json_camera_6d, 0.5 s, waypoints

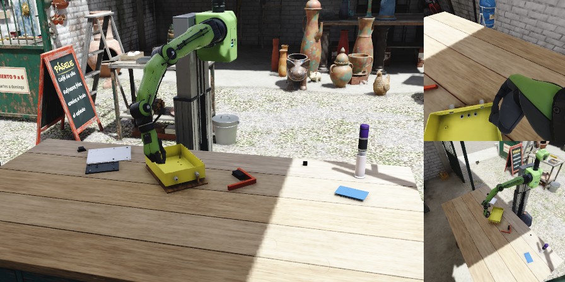R -188 78 1739, 41 67 62, -4 69 -72, 0, tips 18 41 105, 19 54 108, 7 44 66, -10 42 58. Base. Camera 1590, -3 -93 -37
{"arm": {"position": [-0.188, 0.078, 1.739], "rotation": [0.912, -0.267, -0.312, -0.044, 0.693, -0.719], "gripper": 0.000, "thumb": [0.018, 0.041, 0.105], "index": [0.019, 0.054, 0.108], "middle": [0.007, 0.044, 0.066], "ring": [-0.010, 0.042, 0.058]}, "base": [0.000, 0.000, 0.000]}

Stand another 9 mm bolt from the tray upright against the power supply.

{"arm": {"position": [-0.250, 0.072, 1.757], "rotation": [0.890, -0.245, -0.385, -0.118, 0.691, -0.713], "gripper": 0.000, "thumb": [0.018, 0.044, 0.103], "index": [0.020, 0.051, 0.106], "middle": [0.007, 0.044, 0.066], "ring": [-0.010, 0.042, 0.058]}, "base": [0.000, 0.000, 0.002]}
